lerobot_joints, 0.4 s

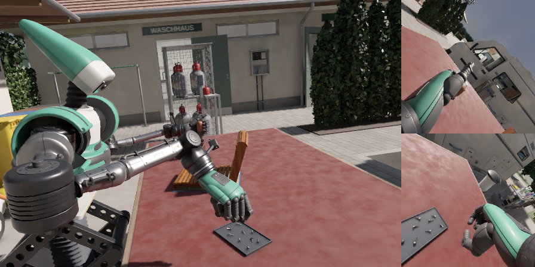R joints 90 79 -81 126 49 -88 90, 489 -339 110, 1 0 -100, 75 -66 1, 5, tips 18 33 107, 18 62 108, 6 43 74, -10 40 66, -21 39 59. L joints -4 52 26 92 132 -23 13, 571 497 185, 70 -71 1, -71 -70 0, 0, tips 66 -95 79, 22 -55 85, 5 -53 85, -12 -51 85, -30 -58 84. Torso joints 177. Base. Camera 361 -936 481, 11 97 -22, 99 -14 -9
{"right_j1.pos": 89.7, "right_j2.pos": 78.9, "right_j3.pos": -81.2, "right_j4.pos": 126.3, "right_j5.pos": 48.6, "right_j6.pos": -87.8, "right_j7.pos": 90.1, "right_grip.pos": 5, "right_thumb_x.pos": 17.9, "right_thumb_y.pos": 32.7, "right_thumb_z.pos": 106.9, "right_index_x.pos": 17.8, "right_index_y.pos": 61.6, "right_index_z.pos": 108.2, "right_middle_x.pos": 6.5, "right_middle_y.pos": 43.3, "right_middle_z.pos": 73.8, "right_ring_x.pos": -9.9, "right_ring_y.pos": 39.9, "right_ring_z.pos": 66.2, "right_little_x.pos": -21.4, "right_little_y.pos": 38.9, "right_little_z.pos": 59.4, "left_j1.pos": -4.0, "left_j2.pos": 51.6, "left_j3.pos": 25.9, "left_j4.pos": 91.8, "left_j5.pos": 131.6, "left_j6.pos": -23.4, "left_j7.pos": 13.3, "left_grip.pos": 0, "left_thumb_x.pos": 66.5, "left_thumb_y.pos": -95.1, "left_thumb_z.pos": 79.3, "left_index_x.pos": 22.3, "left_index_y.pos": -54.7, "left_index_z.pos": 85.2, "left_middle_x.pos": 5.0, "left_middle_y.pos": -52.8, "left_middle_z.pos": 85.3, "left_ring_x.pos": -11.9, "left_ring_y.pos": -51.4, "left_ring_z.pos": 84.7, "left_little_x.pos": -29.9, "left_little_y.pos": -58.3, "left_little_z.pos": 84.1, "t1.pos": 176.6, "forward.pos": 0.0, "left.pos": 0.0, "turn_left.pos": 0.0}

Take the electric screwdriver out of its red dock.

{"right_j1.pos": 89.7, "right_j2.pos": 79.0, "right_j3.pos": -81.2, "right_j4.pos": 126.3, "right_j5.pos": 48.6, "right_j6.pos": -87.8, "right_j7.pos": 90.1, "right_grip.pos": 5, "right_thumb_x.pos": 17.9, "right_thumb_y.pos": 32.8, "right_thumb_z.pos": 106.9, "right_index_x.pos": 18.2, "right_index_y.pos": 61.8, "right_index_z.pos": 107.8, "right_middle_x.pos": 6.4, "right_middle_y.pos": 43.4, "right_middle_z.pos": 74.0, "right_ring_x.pos": -9.9, "right_ring_y.pos": 39.8, "right_ring_z.pos": 66.2, "right_little_x.pos": -21.5, "right_little_y.pos": 38.9, "right_little_z.pos": 58.9, "left_j1.pos": -8.9, "left_j2.pos": 58.0, "left_j3.pos": 29.6, "left_j4.pos": 95.4, "left_j5.pos": 131.5, "left_j6.pos": -20.1, "left_j7.pos": 20.7, "left_grip.pos": 0, "left_thumb_x.pos": 64.9, "left_thumb_y.pos": -95.8, "left_thumb_z.pos": 79.3, "left_index_x.pos": 22.3, "left_index_y.pos": -52.6, "left_index_z.pos": 82.1, "left_middle_x.pos": 5.0, "left_middle_y.pos": -51.6, "left_middle_z.pos": 82.9, "left_ring_x.pos": -12.0, "left_ring_y.pos": -49.8, "left_ring_z.pos": 82.2, "left_little_x.pos": -30.0, "left_little_y.pos": -56.7, "left_little_z.pos": 82.5, "t1.pos": 176.7, "forward.pos": 0.1, "left.pos": -0.1, "turn_left.pos": 0.0}
